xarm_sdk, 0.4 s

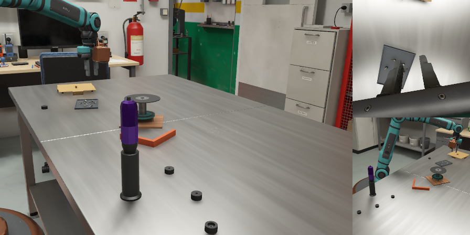R 630 434 122, 1 -1 -100, 98 20 0, 30. Base. Camera 155 -1115 398, 49 82 -29, 86 -51 2
arm.set_servo_cartesian([629.8, 433.9, 122.1, 179.8, 0.6, 101.6])
arm.set_gripper_position(231)
base.move(0.0, 0.0, 0.0)

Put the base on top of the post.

arm.set_servo_cartesian([611.8, 552.7, 122.5, 179.8, 0.1, 87.9])
